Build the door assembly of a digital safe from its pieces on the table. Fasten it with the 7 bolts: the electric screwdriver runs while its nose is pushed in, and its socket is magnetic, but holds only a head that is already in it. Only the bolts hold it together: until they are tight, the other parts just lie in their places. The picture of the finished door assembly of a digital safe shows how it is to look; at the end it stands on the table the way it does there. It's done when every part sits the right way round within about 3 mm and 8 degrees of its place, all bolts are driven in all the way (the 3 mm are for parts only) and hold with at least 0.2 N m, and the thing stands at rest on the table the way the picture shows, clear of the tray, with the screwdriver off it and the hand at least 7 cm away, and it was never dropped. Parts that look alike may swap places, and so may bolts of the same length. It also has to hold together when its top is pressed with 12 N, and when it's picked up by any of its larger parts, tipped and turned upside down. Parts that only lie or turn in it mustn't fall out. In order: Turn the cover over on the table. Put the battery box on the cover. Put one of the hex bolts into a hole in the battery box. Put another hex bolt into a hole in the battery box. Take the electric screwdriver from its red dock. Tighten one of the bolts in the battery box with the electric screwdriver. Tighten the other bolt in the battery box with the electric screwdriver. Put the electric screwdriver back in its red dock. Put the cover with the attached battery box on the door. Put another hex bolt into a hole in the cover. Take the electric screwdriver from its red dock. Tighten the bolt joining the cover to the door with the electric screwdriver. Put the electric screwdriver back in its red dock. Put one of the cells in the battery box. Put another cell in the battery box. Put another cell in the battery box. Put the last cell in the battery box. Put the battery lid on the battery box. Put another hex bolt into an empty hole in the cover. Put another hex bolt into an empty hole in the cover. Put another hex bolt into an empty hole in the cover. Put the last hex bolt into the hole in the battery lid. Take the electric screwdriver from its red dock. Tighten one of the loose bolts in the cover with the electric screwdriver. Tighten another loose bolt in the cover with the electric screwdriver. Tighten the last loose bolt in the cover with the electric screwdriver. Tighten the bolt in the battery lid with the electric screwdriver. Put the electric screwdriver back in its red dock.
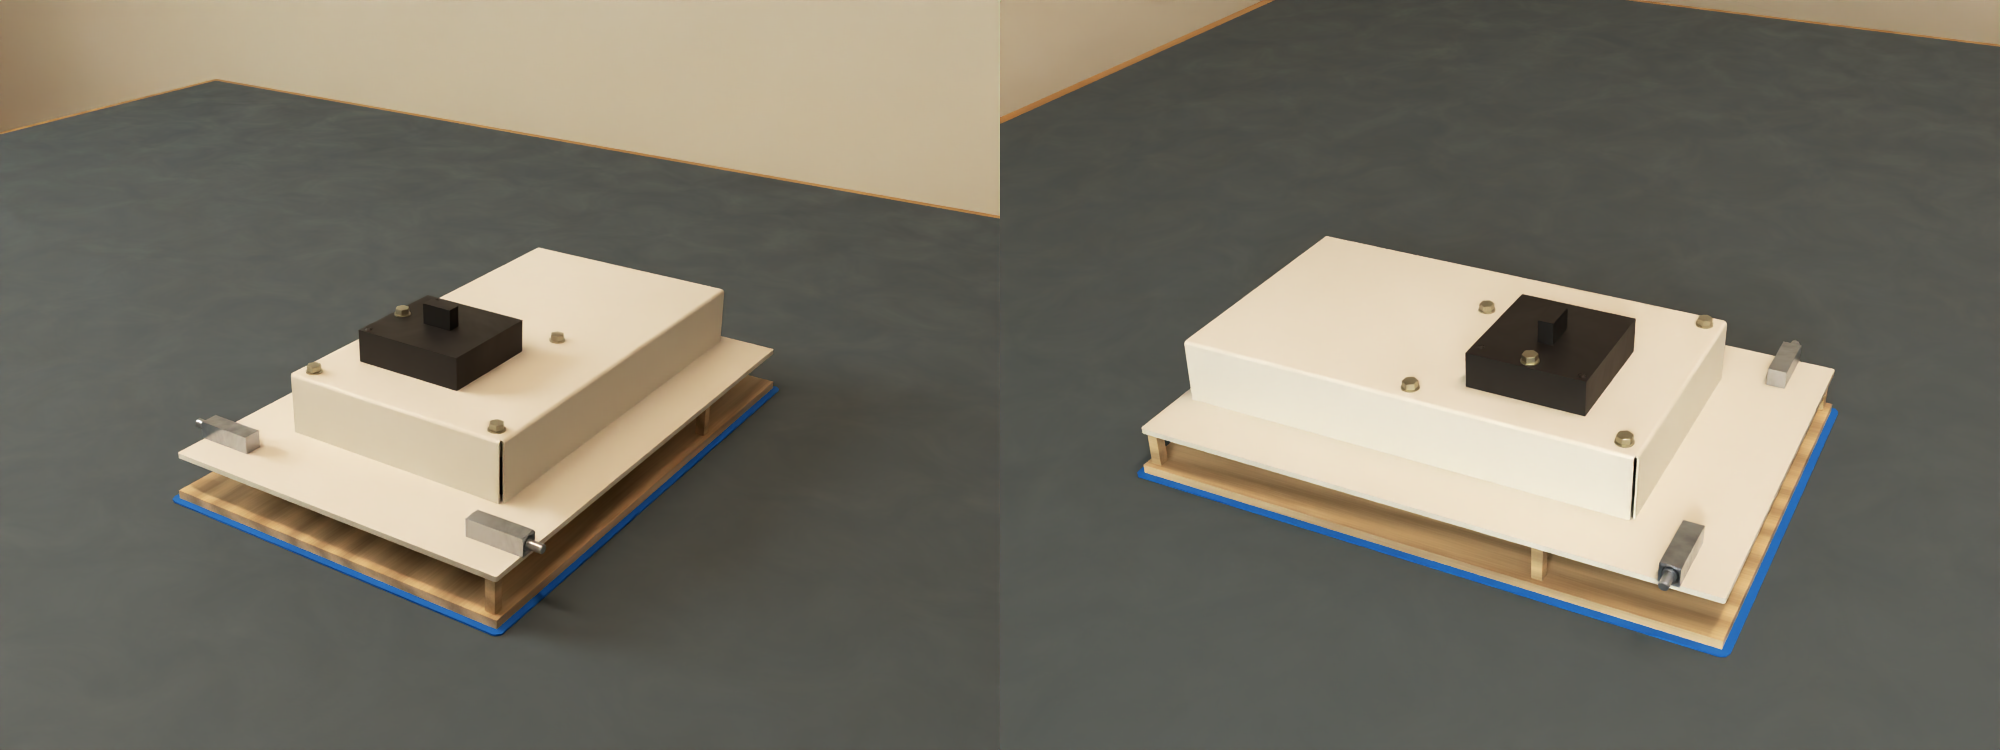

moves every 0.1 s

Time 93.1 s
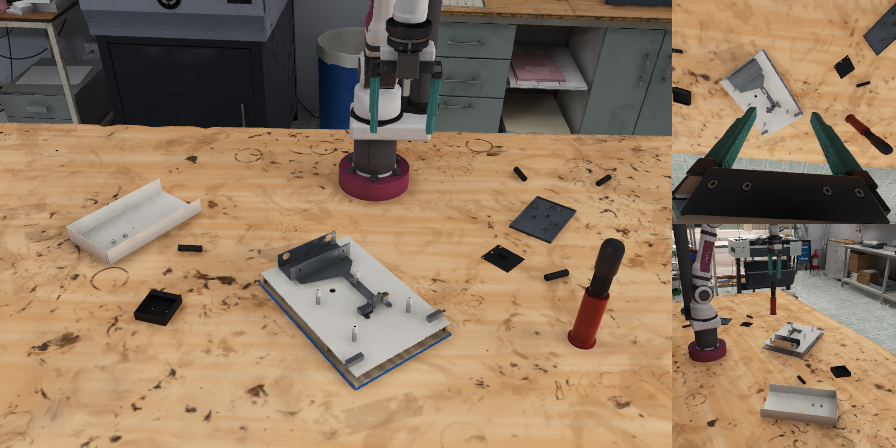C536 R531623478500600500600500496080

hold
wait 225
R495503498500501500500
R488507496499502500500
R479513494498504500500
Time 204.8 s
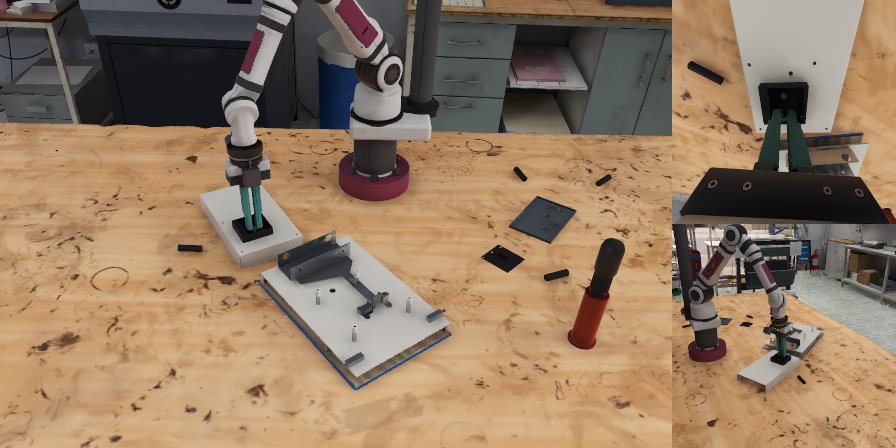C536 R463692503504599487593501536008

R500501499
R500502500
R501502500
R501502500
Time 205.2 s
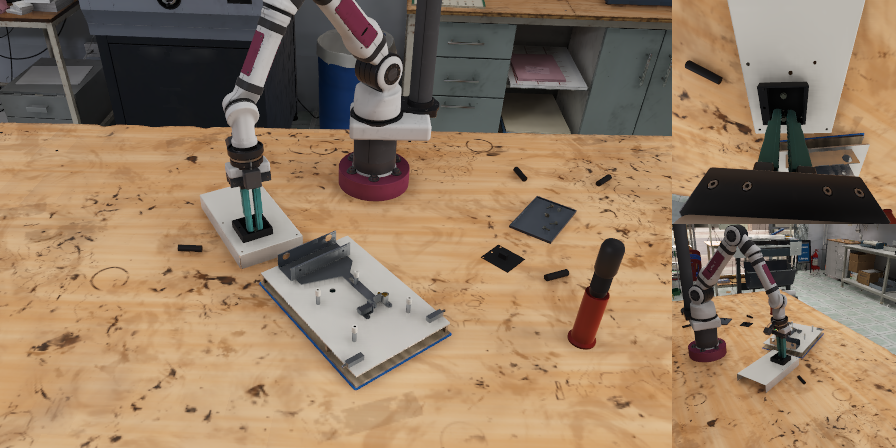C536 R463693503504599487593501536008

R500502500
R500503500
hold
hold
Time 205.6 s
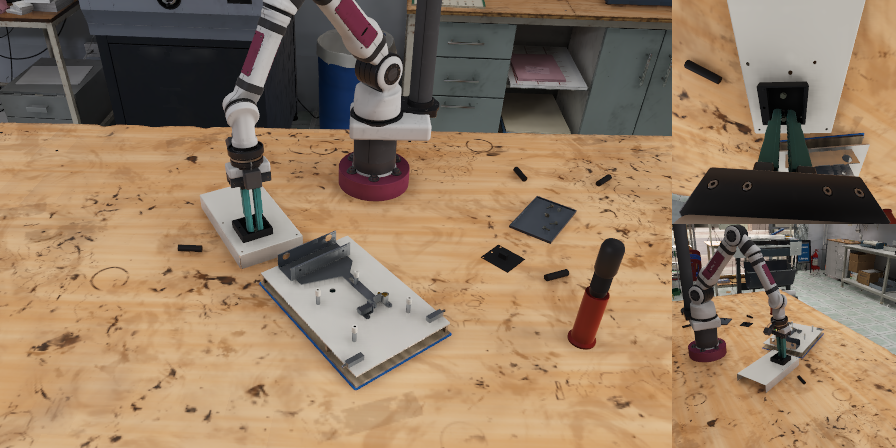C536 R463693503504599487593501536008

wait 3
R500502500
R500501500
R500500499
hold
R500499499
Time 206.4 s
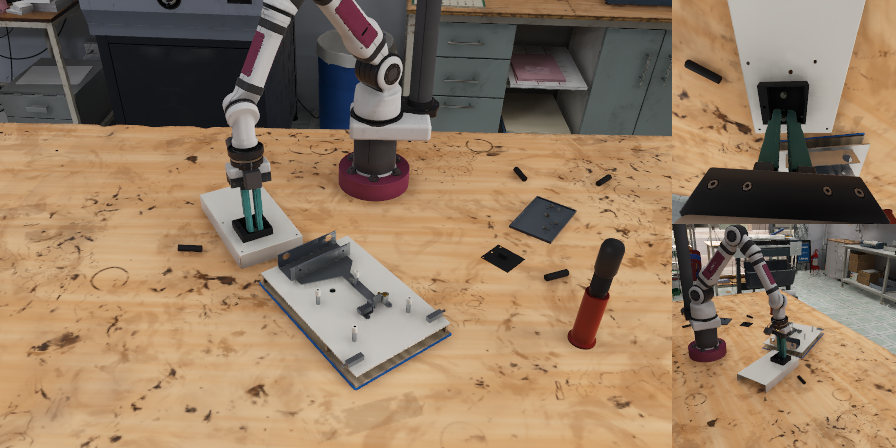C536 R463693503504599488593501536008

R500498500
R499498501
R499500502
R499500502
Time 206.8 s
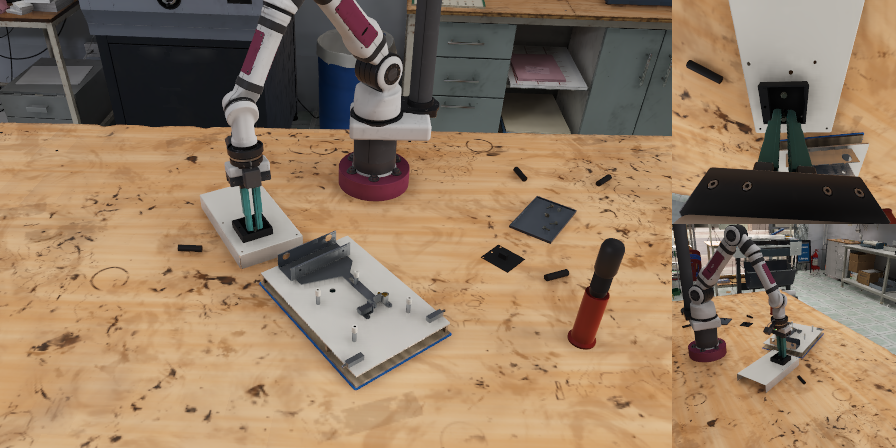C536 R463692503504599487593501536008

R499500502
R499501502
R499502501
R500502500
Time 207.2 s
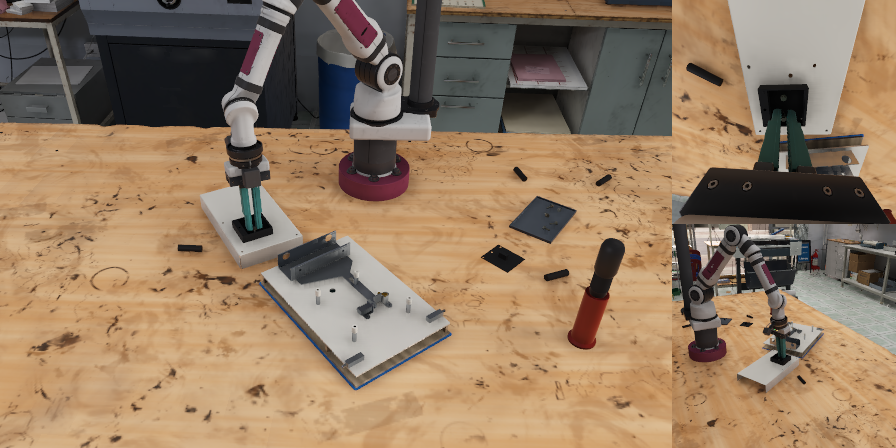C536 R462693504504599487593501536008

R500502500
hold
hold
hold
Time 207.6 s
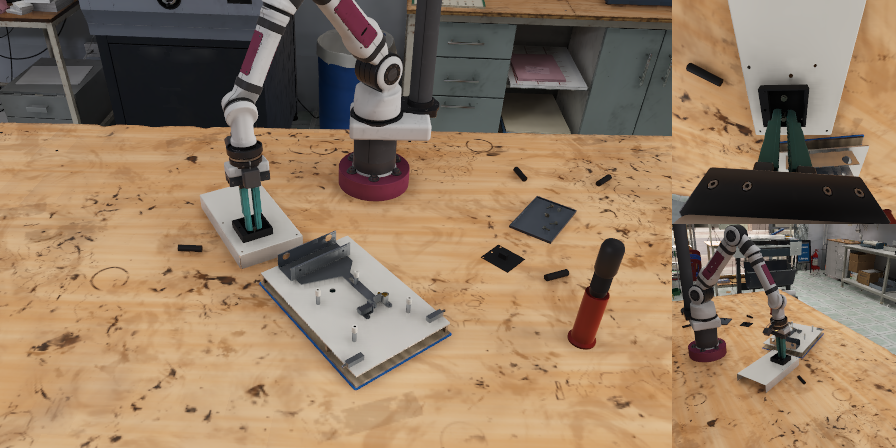C536 R462693504504599487593501536008

hold
hold
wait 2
R500501500
R500499500
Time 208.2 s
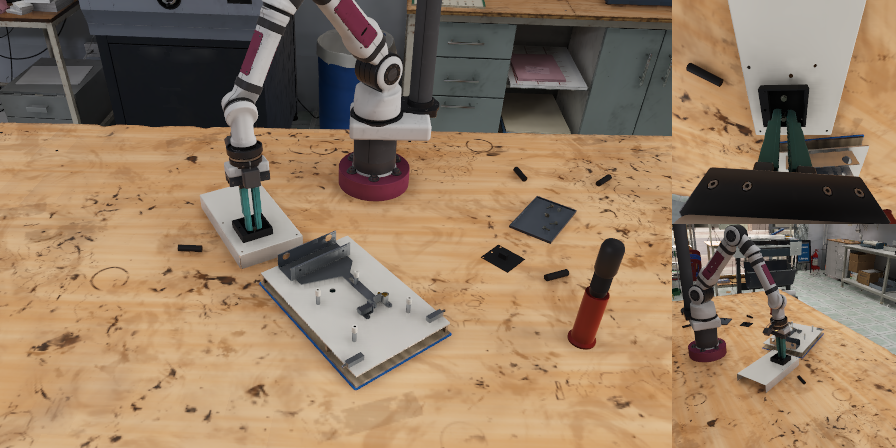C536 R462693504504599487593501536008

hold
R500499500
hold
hold
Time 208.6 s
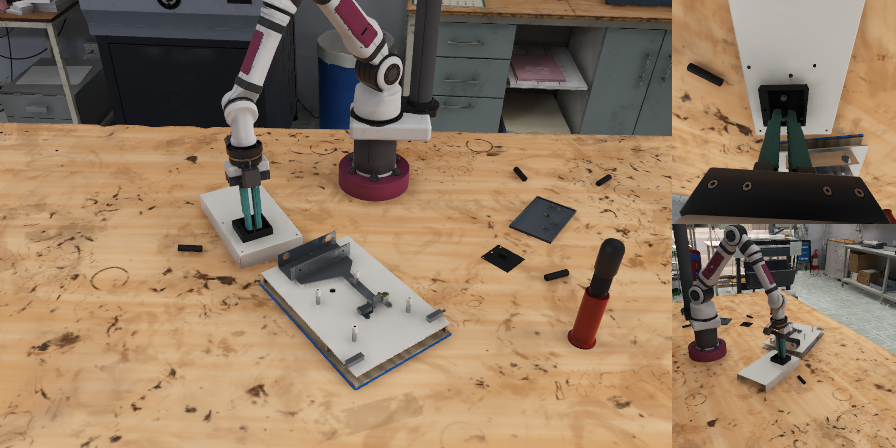C536 R462692504504599487593501536008

R500501501
R500503501
R500503500
R500502499
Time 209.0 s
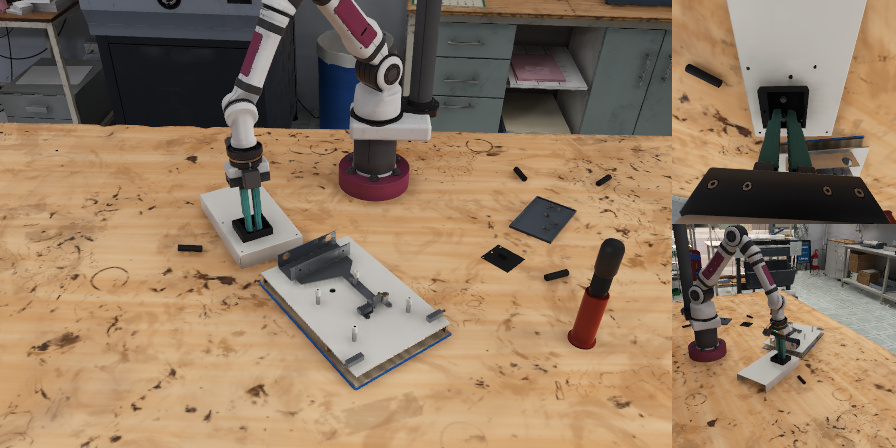C536 R462693504504599488593501536008

hold
hold
hold
hold
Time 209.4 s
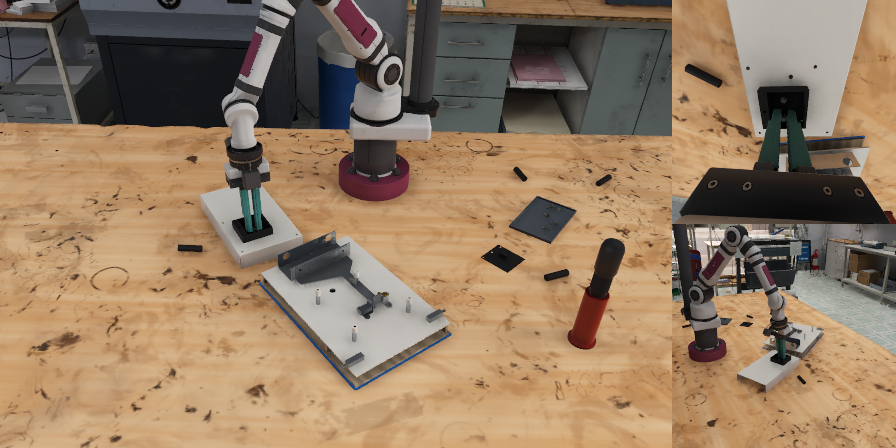C536 R462694504504599488593501536008

R500500500
R500501500
R500502500
R500503500
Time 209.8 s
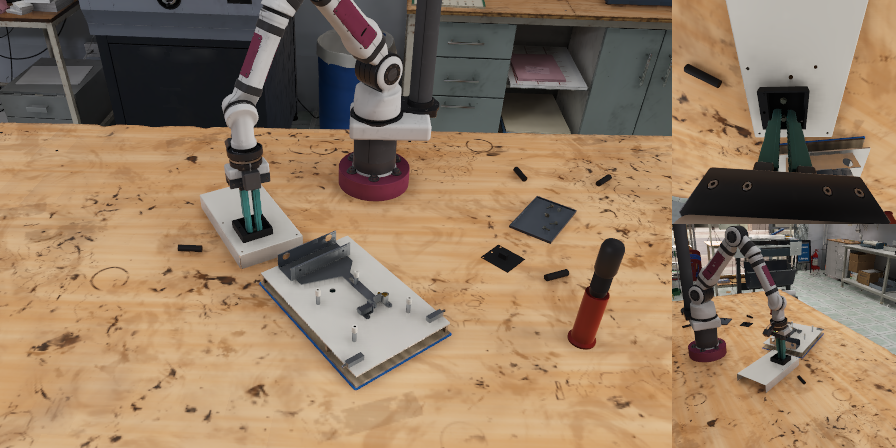C536 R462694504504599488593501536008

hold
R500502500
hold
hold
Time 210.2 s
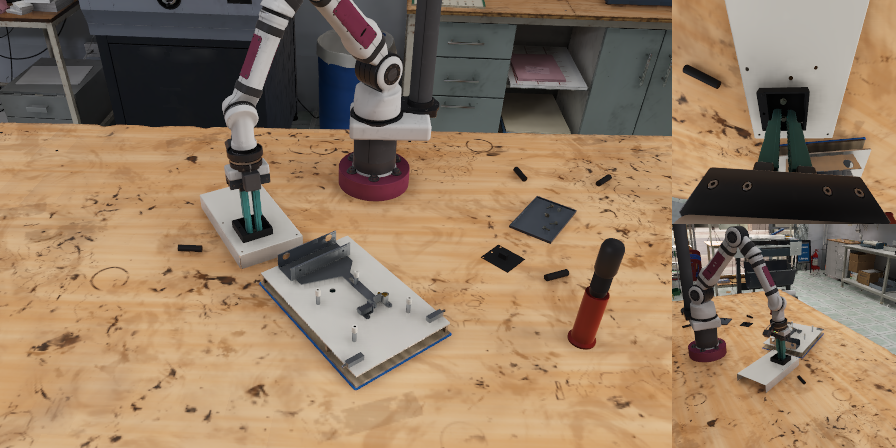C536 R462695504504599488593501536008

R501501499
hold
hold
R501501499499500499514
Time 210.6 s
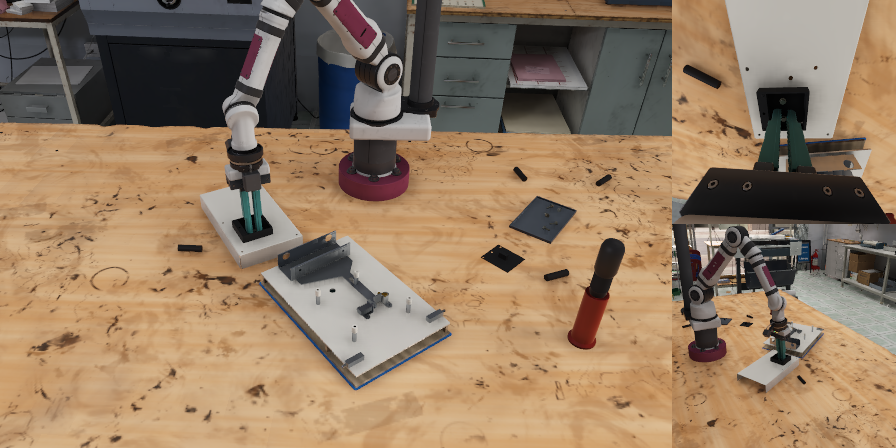C536 R462695504504599488593501536008

R501501499499500499507
R500501500500500500500
hold
hold
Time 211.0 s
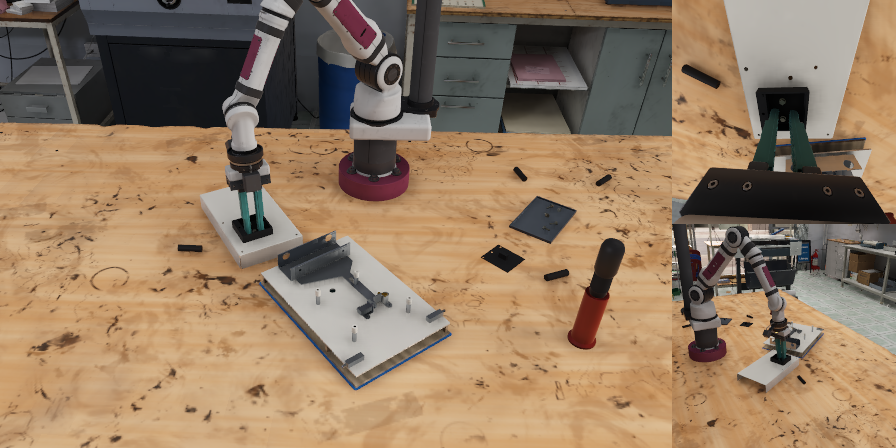C536 R462695504504599488593501536015

hold
hold
hold
hold
hold
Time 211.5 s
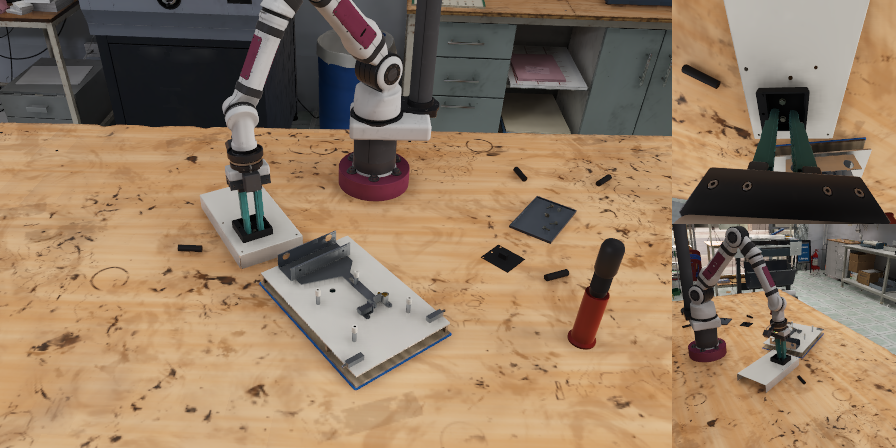C536 R462695504504599488593501536015

hold
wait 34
R500496500
R500489500
R500481499
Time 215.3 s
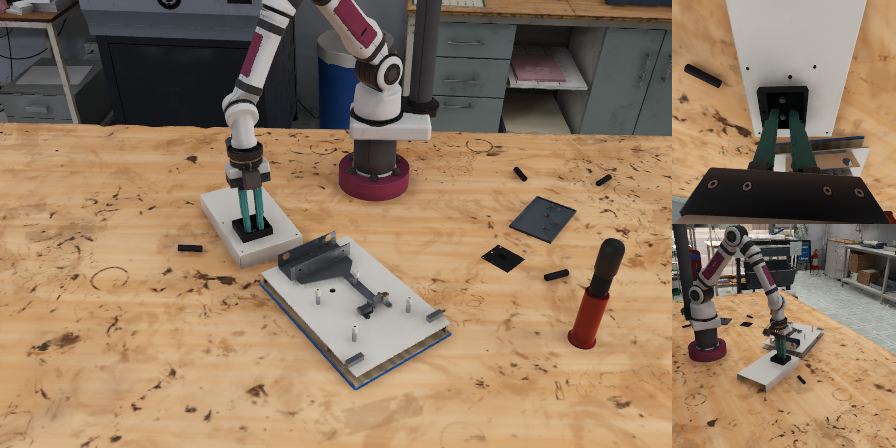C536 R462693504504599488593501536015

R501475499
R506476492499498499500
R513482479497496499500
R520487468496495499500
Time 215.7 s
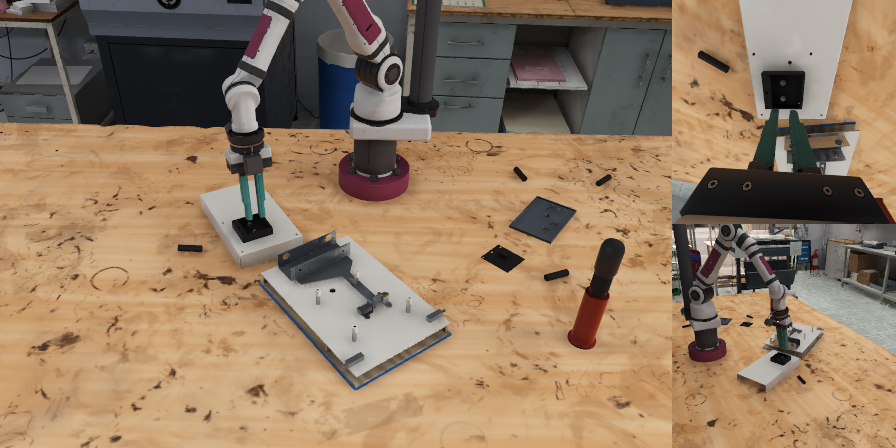C536 R465683500504599486592502539015

R525488463495494499500
R528488461495494499500
R530488460495493498500
R532489461495493498540
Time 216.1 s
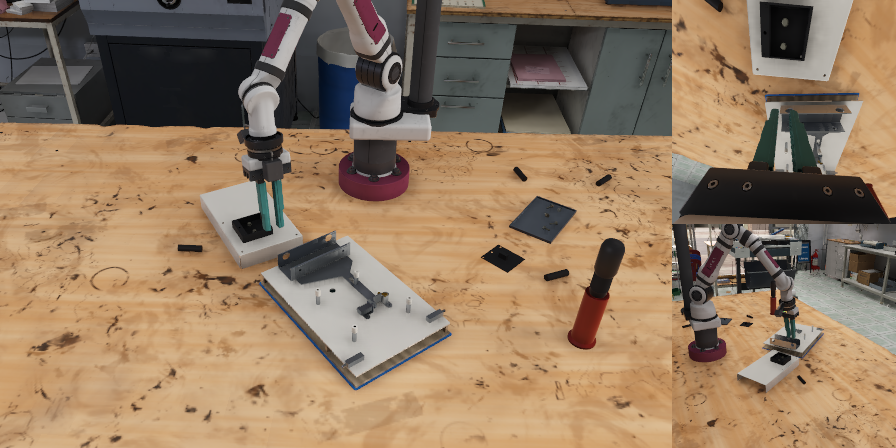C536 R476678483507598481588503547015

R534490463494494497540
R535490465494494497540
R537489467495493497540
R539489468495494497527
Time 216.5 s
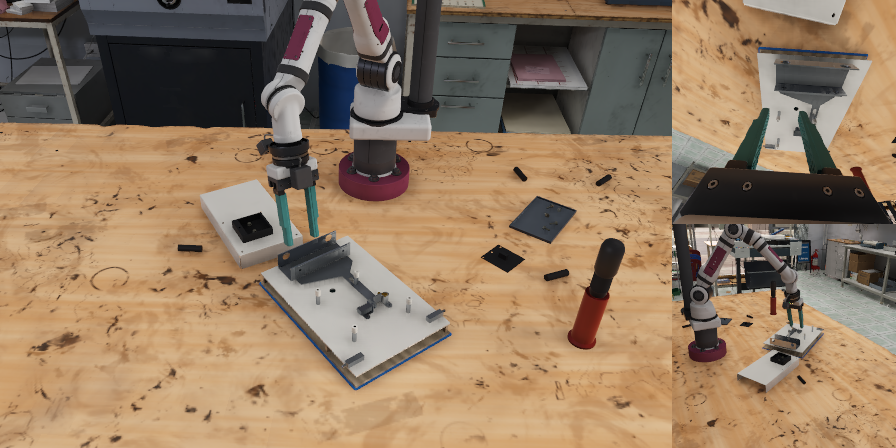C536 R491673468511596475584504555050

R541490470495494497500
R543491471495494497500
R544492474496494496500
R544492475496494496500
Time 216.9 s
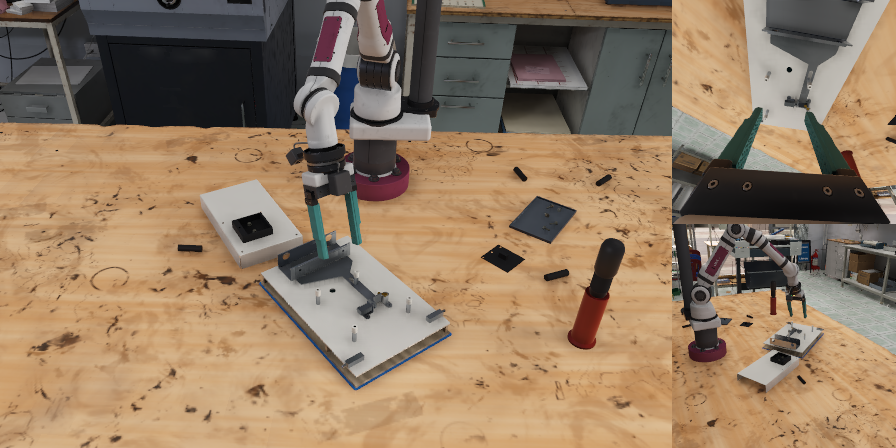C536 R509669456517594471579505561062

R545491477496494496500
R545490479496494496500
R546489480496495496500
R547489482496495496500
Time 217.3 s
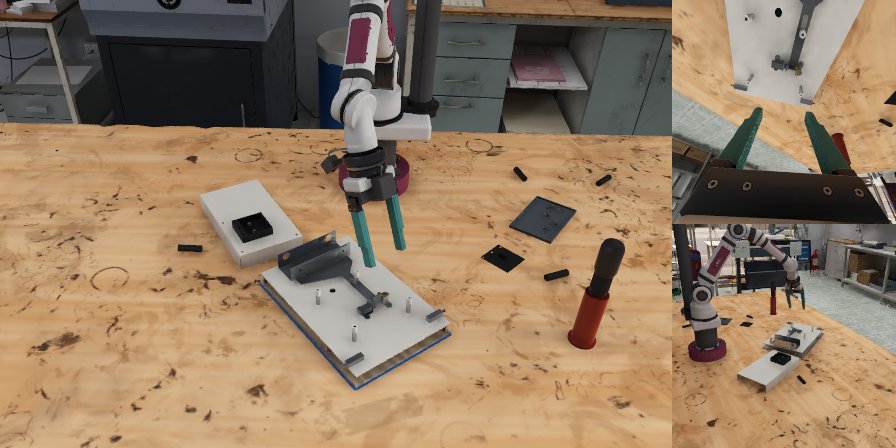C536 R528665447523592468574505567062

R547490485497494496500
R548490487497494496500
R549490488497495496500
R550491489498495495500
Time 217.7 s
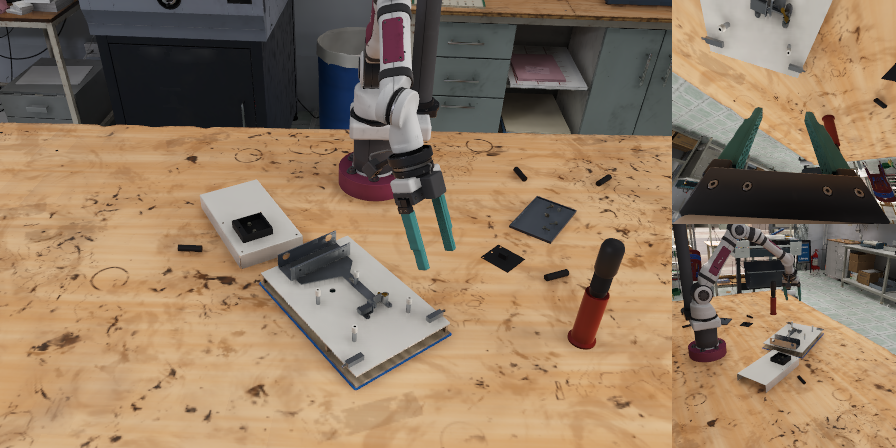C536 R548661441529589466569505573062

R551492492498495495500
R552492495498495496500
R551492496498495496500
R549492498498495495500
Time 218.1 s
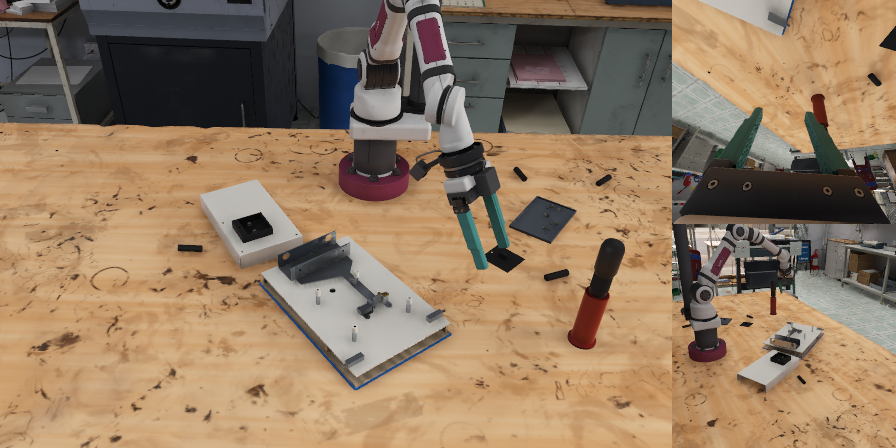C536 R570657438536587467563503577062

R550492500498495495500
R550492502498495496500
R550492504499495496500
R548493506499496496500
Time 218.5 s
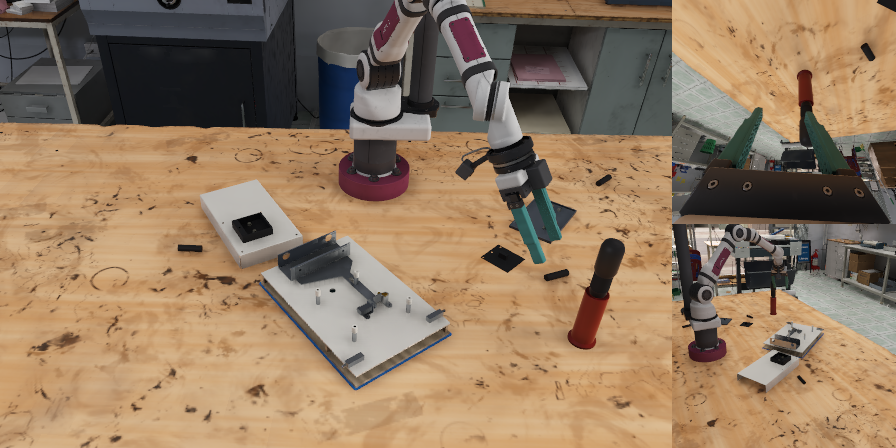C536 R591654439543585468558501581062

R545493506499496496500
R536494505499497497500
R525496503499498498500
R515498502499498498500
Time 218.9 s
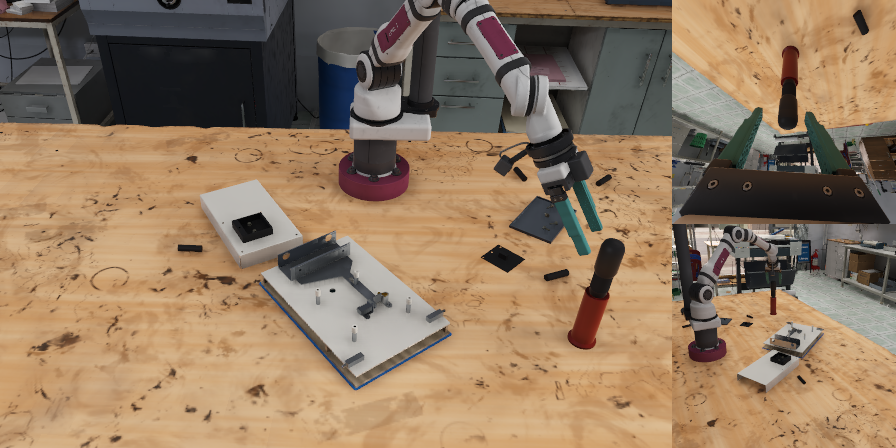C536 R606651441547583469555501584062

R507499500
hold
hold
R500500500
hold
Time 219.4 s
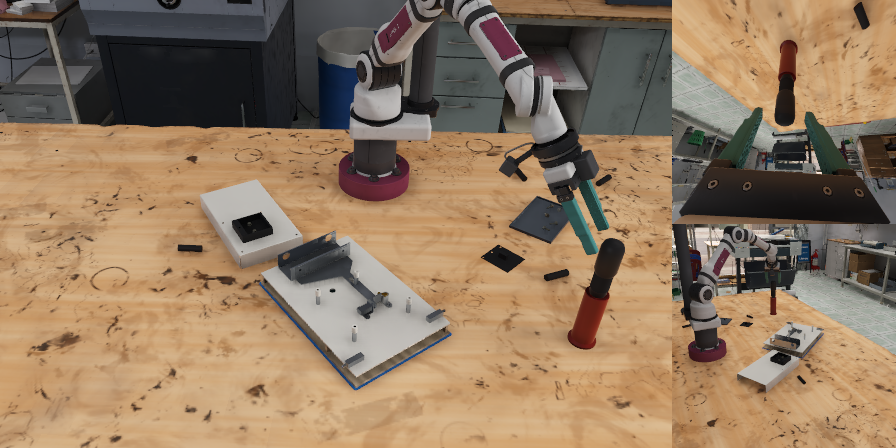C536 R608651441548582469554500584062

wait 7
R501500500
R503505498
R507510496
R510515495
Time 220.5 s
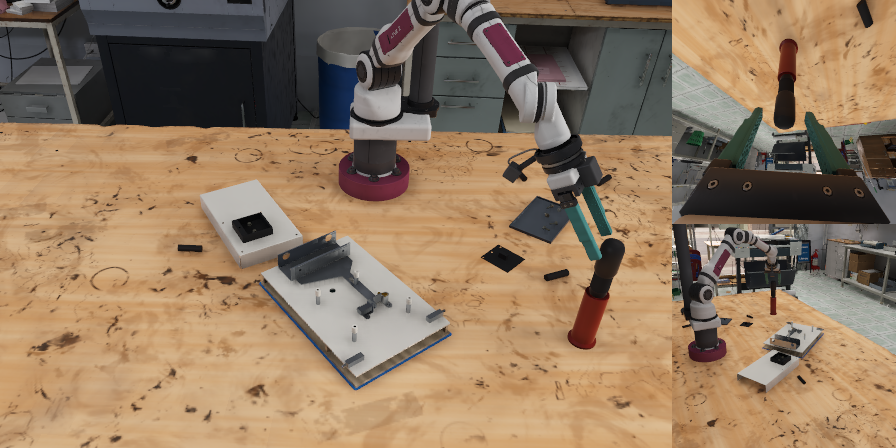C536 R610653440548582469553500585062

R512518495500500500486
R511517496
R509513496
R506510497
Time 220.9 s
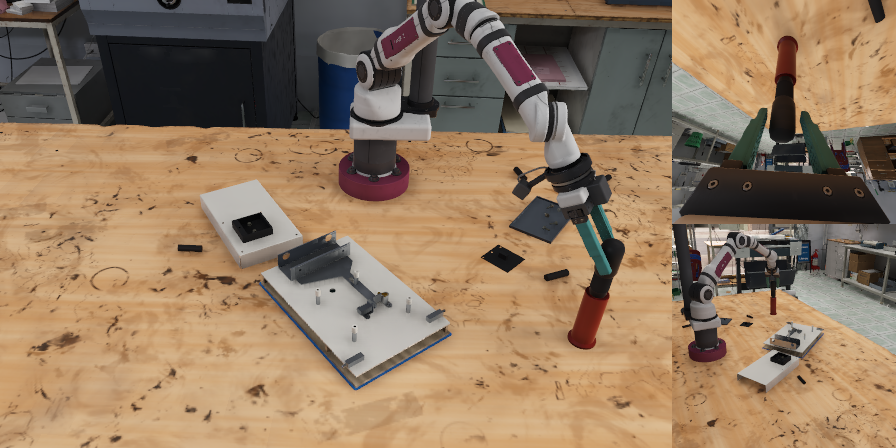C536 R614660438548582470553500585048

R504507497
R503505498
R502502498
hold
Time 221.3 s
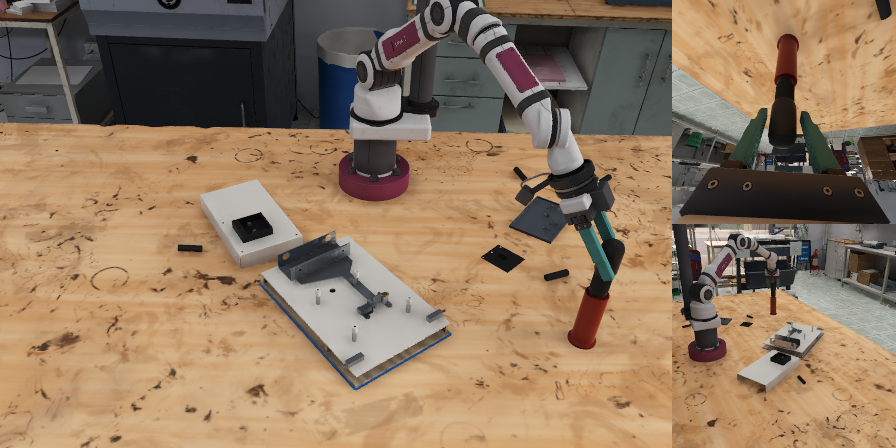C536 R616662437548582469553500585048

hold
R500500500500501500460
R500500500500500500460
R500500500500500500460
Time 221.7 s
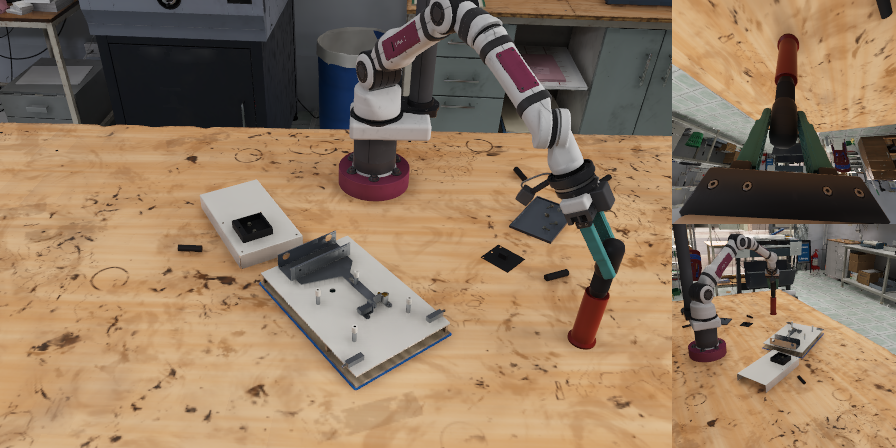C536 R616662437548582469554500584037

R500501500500500500490
R500501500500500500490
R500501500500500500490
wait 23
R500500500
R500494500
R501486500
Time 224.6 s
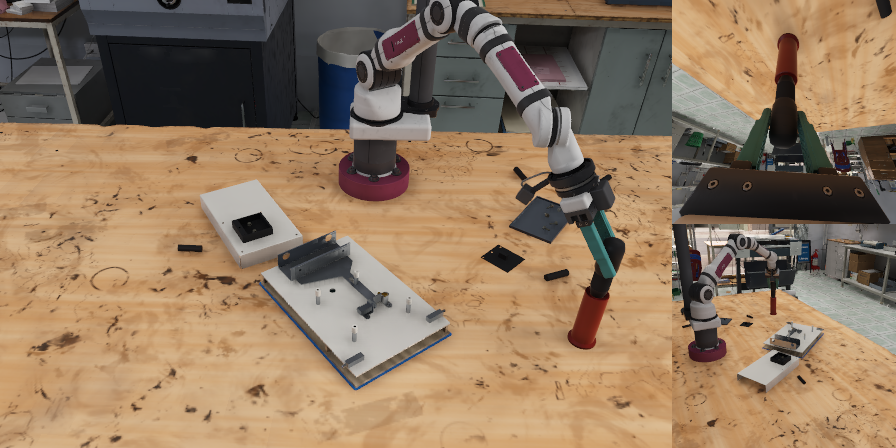C536 R616662437548582469554500584037

R501473500
R501463500
R501455500
R501450501
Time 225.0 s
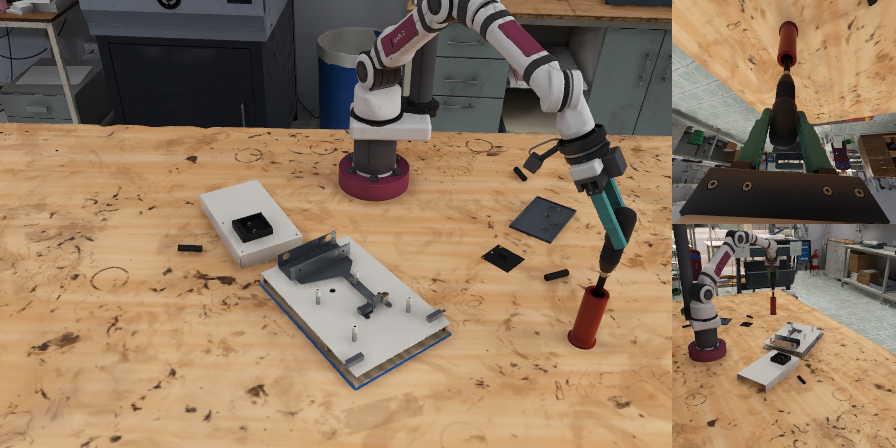C536 R616644437548582469554500584037

R500449500
R496452498
R480467495499502499500
R462485492499504499500
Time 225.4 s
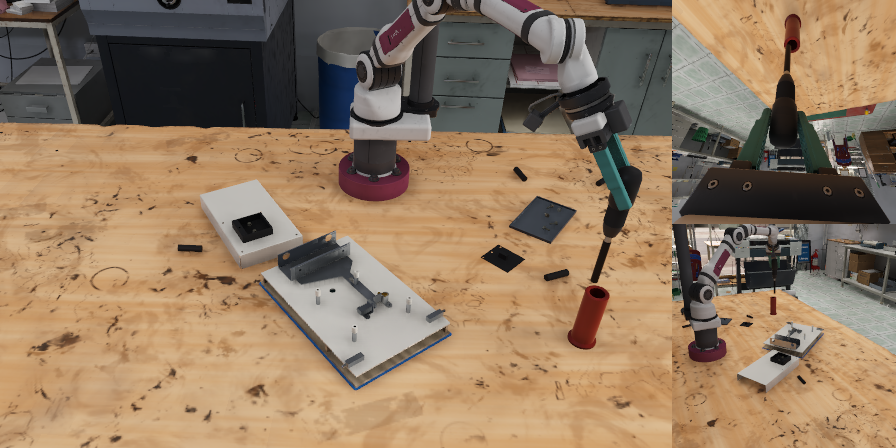C536 R612629436548582468555500584037

R452496491500504500500
R449501492501504501500
R448502496500505500500
R448502500500505500500
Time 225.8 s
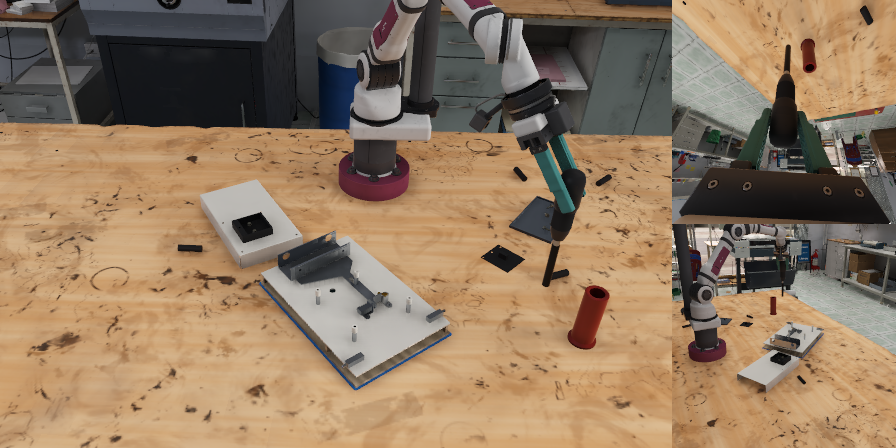C536 R591628434546581465560500580037

R448502502500505501500
R448502502501505501500
R448501502501505501500
R449501503500505501500
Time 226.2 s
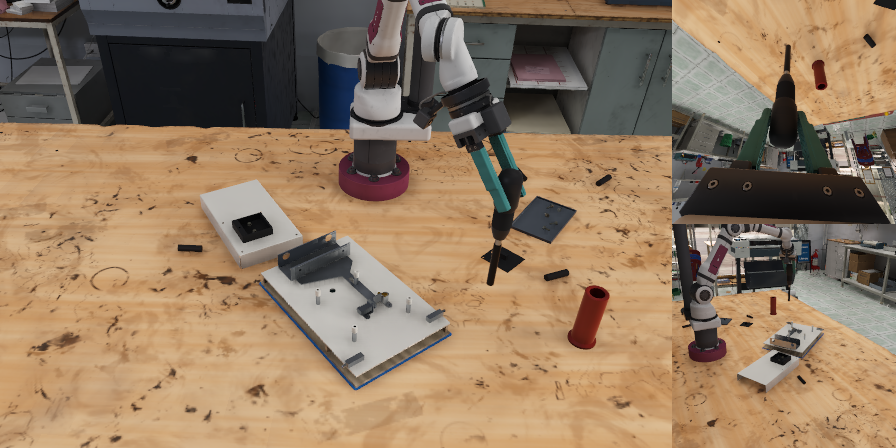C536 R569629435544582462566500575037

R448502504500505501500
R448502505500505501500
R448502508500506500500
R449502511500506500500
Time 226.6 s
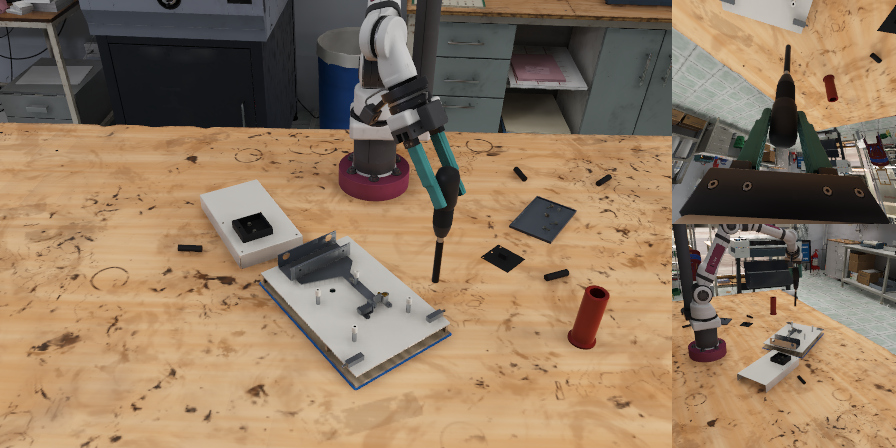C536 R544630438540581458572500569037

R450502514501506501500
R450503516501506501500
R451502519501506501500
R452501521500506501500
